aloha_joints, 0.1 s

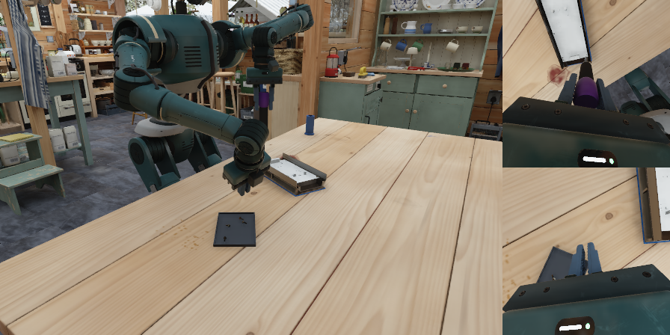R joints 69 42 -85 59 -69 90 -150, 478 -269 67, -39 40 -83, 34 90 27, 7. L joints 109 16 -104 109 -76 77 37, 366 5 230, 0 0 -100, -79 -61 0, 35. Torso joints 397. Base. Camera 939 -918 436, -52 77 -36, 83 56 0
[1.896, 0.282, -1.819, 1.898, -1.318, 1.335, 0.639, 0.31, 1.203, 0.732, -1.484, 1.037, -1.208, 1.577, -2.611, 0.07, 0.397, 0.000, 0.000, 0.000]

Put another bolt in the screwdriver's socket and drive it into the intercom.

[1.890, 0.279, -1.824, 1.899, -1.326, 1.329, 0.644, 0.00, 1.254, 0.754, -1.550, 1.124, -1.354, 1.483, -2.716, 0.08, 0.400, 0.000, 0.000, 0.000]
